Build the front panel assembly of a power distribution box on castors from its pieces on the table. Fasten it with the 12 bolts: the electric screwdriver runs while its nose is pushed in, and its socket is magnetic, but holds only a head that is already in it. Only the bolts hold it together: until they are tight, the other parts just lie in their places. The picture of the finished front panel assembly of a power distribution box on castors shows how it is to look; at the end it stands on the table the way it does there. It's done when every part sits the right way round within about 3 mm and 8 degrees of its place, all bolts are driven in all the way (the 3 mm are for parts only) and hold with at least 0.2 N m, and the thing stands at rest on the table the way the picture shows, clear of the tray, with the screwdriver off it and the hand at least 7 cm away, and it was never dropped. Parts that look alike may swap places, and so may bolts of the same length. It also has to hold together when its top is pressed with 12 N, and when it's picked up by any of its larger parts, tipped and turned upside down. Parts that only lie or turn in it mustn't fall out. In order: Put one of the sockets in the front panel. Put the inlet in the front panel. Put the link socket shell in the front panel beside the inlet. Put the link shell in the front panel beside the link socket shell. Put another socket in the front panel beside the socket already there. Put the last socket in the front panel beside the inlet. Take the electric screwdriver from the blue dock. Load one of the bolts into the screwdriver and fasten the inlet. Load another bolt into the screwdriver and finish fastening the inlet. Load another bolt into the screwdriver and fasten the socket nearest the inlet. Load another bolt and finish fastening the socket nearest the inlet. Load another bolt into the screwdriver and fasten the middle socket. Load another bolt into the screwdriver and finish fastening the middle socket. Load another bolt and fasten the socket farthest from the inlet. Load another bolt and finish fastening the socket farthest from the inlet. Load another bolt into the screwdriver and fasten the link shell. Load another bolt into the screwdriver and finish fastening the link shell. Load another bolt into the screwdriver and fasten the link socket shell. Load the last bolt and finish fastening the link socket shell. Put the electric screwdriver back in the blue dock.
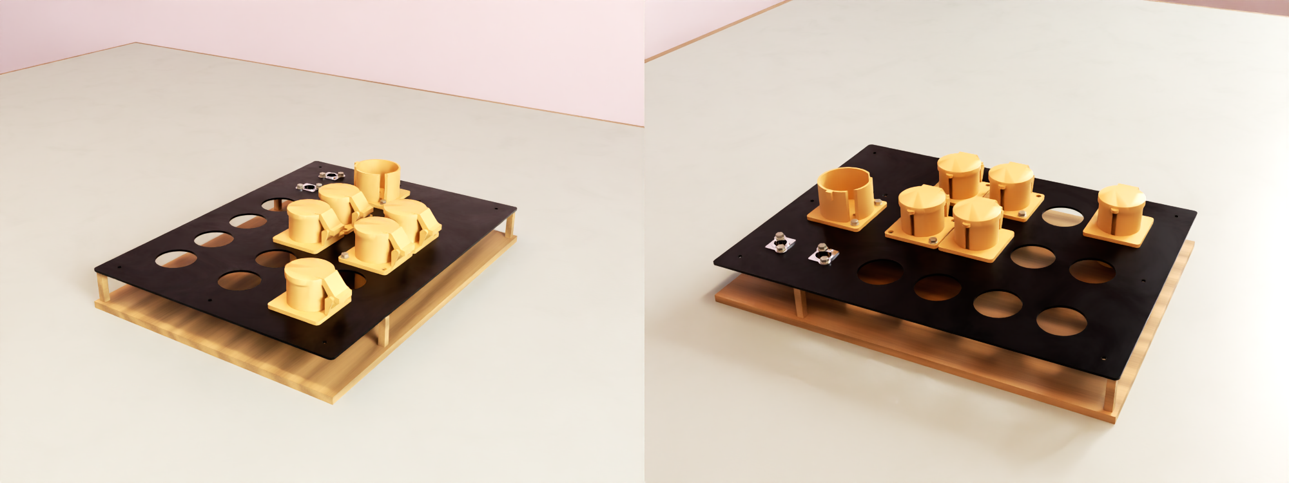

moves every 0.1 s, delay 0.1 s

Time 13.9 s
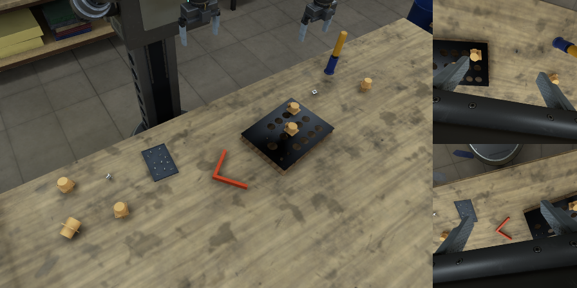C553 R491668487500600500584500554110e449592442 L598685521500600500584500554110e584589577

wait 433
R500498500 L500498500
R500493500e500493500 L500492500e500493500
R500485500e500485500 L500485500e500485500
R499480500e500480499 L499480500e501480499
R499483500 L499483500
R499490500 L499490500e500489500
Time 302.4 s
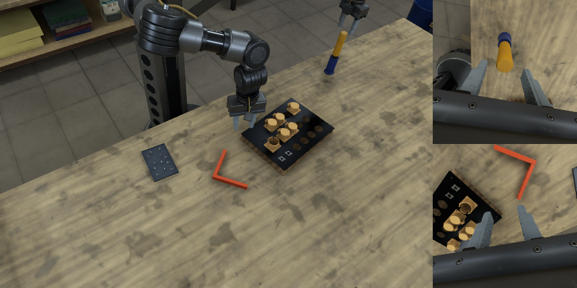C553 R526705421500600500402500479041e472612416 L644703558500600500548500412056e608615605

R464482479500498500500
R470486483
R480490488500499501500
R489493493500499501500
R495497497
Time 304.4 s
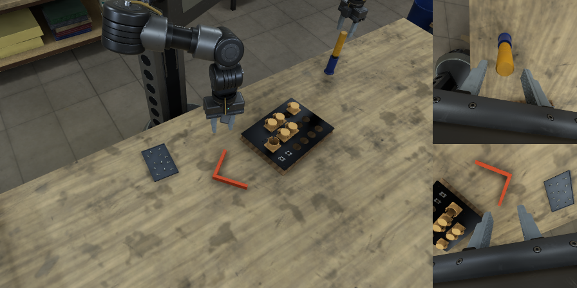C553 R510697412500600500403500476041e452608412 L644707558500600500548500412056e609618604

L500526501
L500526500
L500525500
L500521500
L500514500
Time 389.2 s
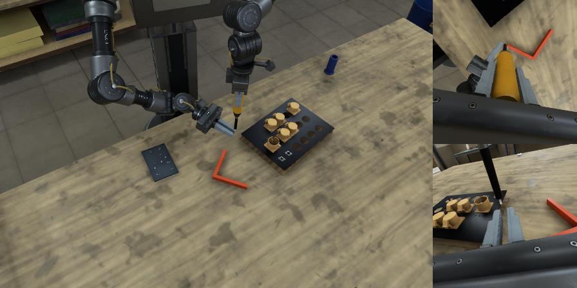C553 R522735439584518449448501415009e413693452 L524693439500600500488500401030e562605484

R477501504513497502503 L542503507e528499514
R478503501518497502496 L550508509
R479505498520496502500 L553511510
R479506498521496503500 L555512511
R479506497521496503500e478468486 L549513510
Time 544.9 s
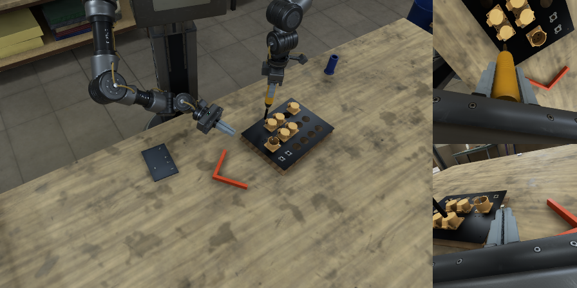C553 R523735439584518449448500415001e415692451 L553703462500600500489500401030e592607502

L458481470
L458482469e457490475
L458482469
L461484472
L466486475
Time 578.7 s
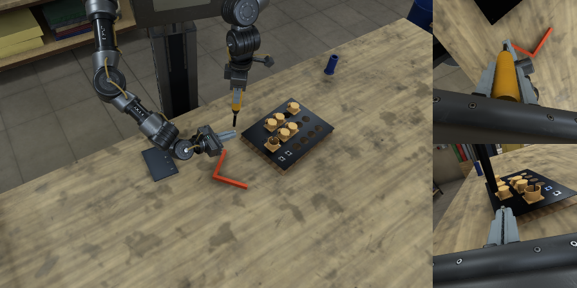C553 R524735439586518547548500412001e420685447 L522689439500600500488500401030e559600485

L500499500
hold
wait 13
L500499500500501500500
L500499500500504500500
L499499501500508500500
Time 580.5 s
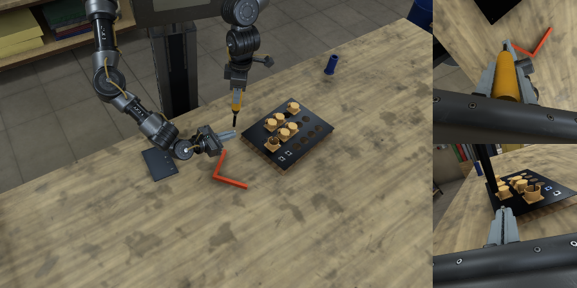C553 R524735439586518547548500412001e419685447 L522689439500600500488500401030e559600485

L499498501500513500500
L499498501500514500500
L499498500500512500500
L499499501500508500500
hold
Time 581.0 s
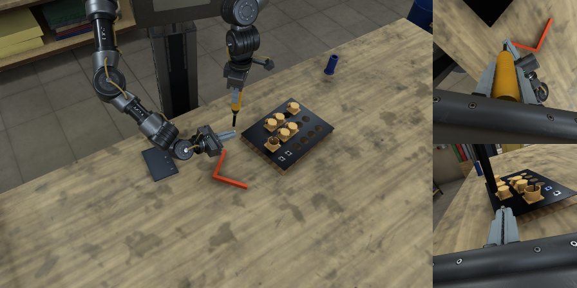C553 R524735439586518547548500412001e419685447 L522689439500600500470500405030e559599485

L500499501500502500500
hold
hold
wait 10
L501500500
L501504500
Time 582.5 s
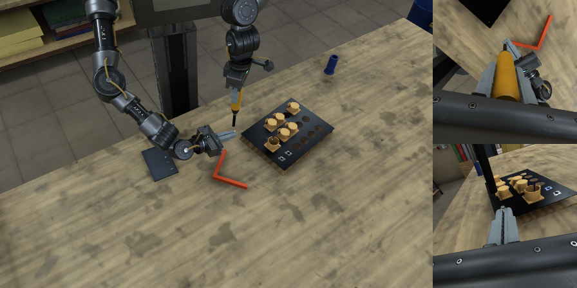C553 R524735439586518547548500412001e419685447 L522689439500600500466500406030e558599486

L502508500
L502512500
L503512499
L502510500
L501506500
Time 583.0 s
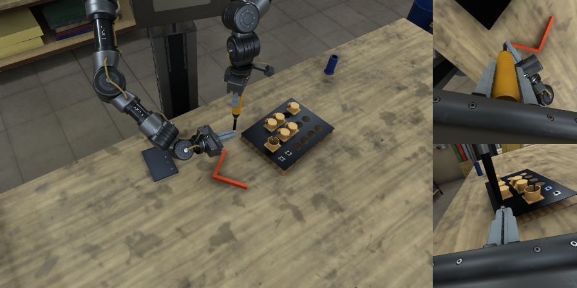C553 R524735439586518547548500412001e419685447 L523694439500600500466500406030e559602484

L500503500
L500501500
L499501500
L500502501
R500499500 L500504501
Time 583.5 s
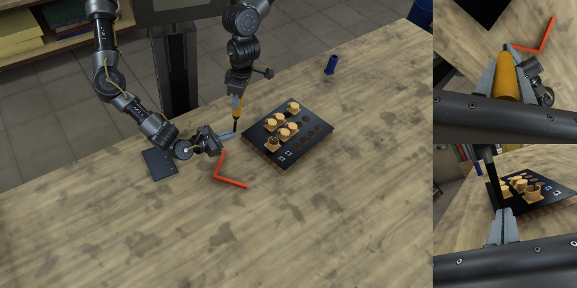C553 R524735439586518547548500412001e419685447 L523696439500600500466500406030e560604484

L500505501
L500506501
L500506501
hold
L499502501
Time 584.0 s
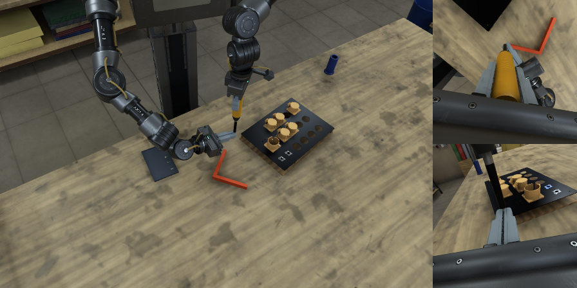C553 R524736439586519547548500412001e420685447 L523698439500600500466500406030e560605484

L500500501
L500499501
L499499501
L499500501
hold
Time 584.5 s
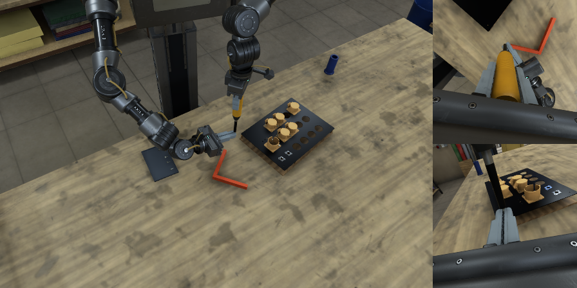C553 R524735439586519547548500412001e420685446 L523697439500600500466500406030e560604484

hold
L500501501500500500500
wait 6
L499502500
L499503500
L499505501
L500507501
L500507501
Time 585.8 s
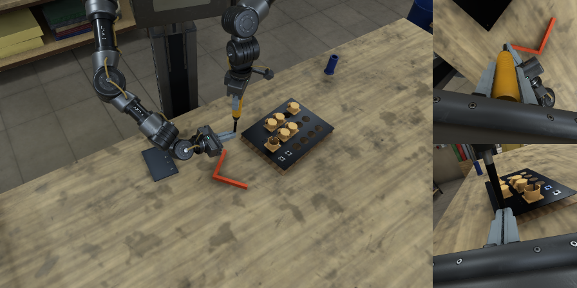C553 R524735439586519547548500412001e420685446 L523697439500600500466500406030e559604484

hold
L500502501
L500499501
L500498501
L500499501
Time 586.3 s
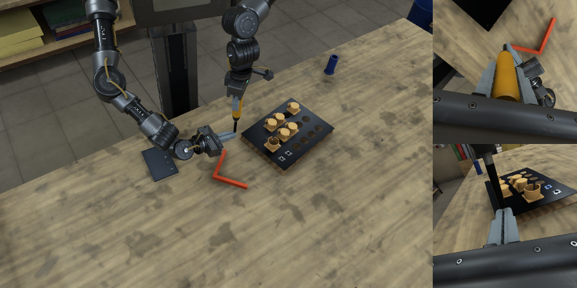C553 R524736439586519547548500412001e420685446 L523697439500600500466500406030e559605484

L500500501
hold
hold
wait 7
L499499501
L499497501
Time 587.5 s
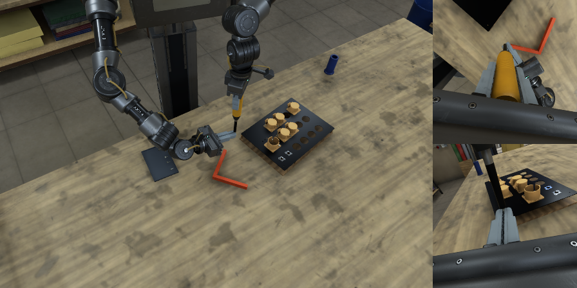C553 R524735439586519547548500412001e420685446 L523697439500600500466500406030e560604484

L499493501e499493502
L499490501
L499486501
L498485501
L497486501
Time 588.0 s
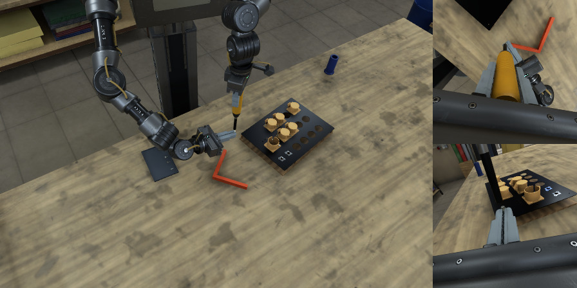C553 R524735439586518547548500412001e420685447 L523693439500600500466500406030e559601485

L497490501
L498494500
L499496500
hold
hold
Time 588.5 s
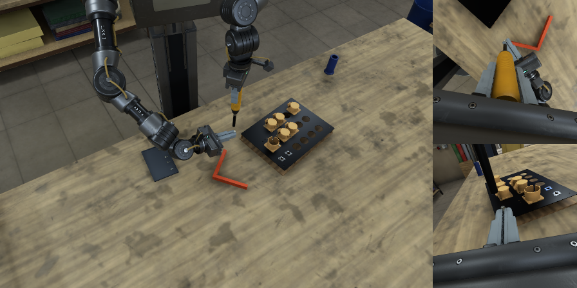C553 R524735439586518547548500412001e420685447 L522689439500600500466500406030e558599485

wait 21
R500500501500500499500
R500500501501500498500
R500500501502500496500
R500499501502500495500
R501499501503500494500
R501499500503500493500
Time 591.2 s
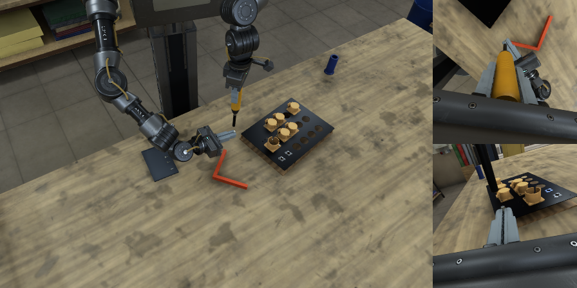C553 R524735439587513548548500412001e421687448 L522689439500600500466500406030e558599485

R501500500504500493500
R501499500503500493500
R500500501503500494500
R500500501502500495500
R500499501502500496500
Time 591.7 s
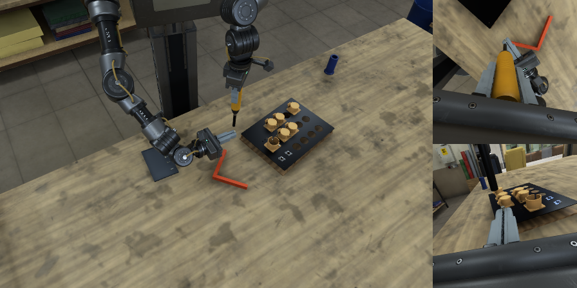C553 R524735439588501548548499412001e425691452 L522689439500600500466500406030e558599485

hold
hold
R500500500
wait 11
L500500500
L501503500
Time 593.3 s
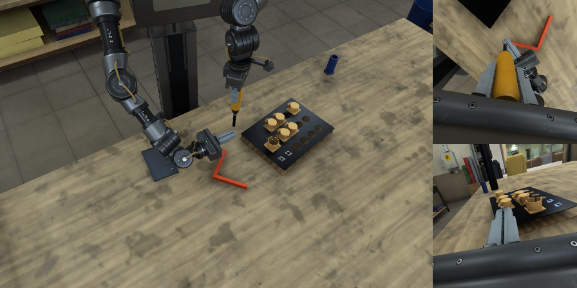C553 R524735439588497548548499412001e427692453 L522689439500600500466500406030e558599485

L502507500
L503511500
L502512500
L501510500
L501506500
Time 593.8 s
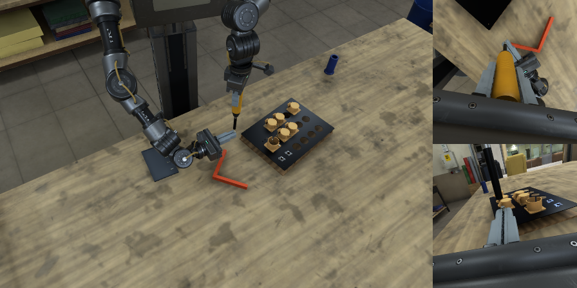C553 R524735439588497548548499412001e427692453 L523694439500600500466500406030e559602484

L500503500
L500502500
L500502500
L500502500
L500503500
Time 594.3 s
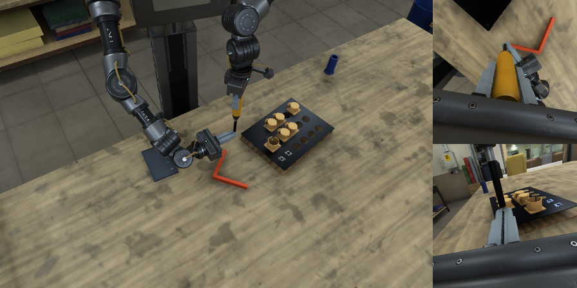C553 R524735439588497548548499412001e427692453 L523696439500600500466500406030e559604484

L500504501
L500505501
L500506501
hold
hold
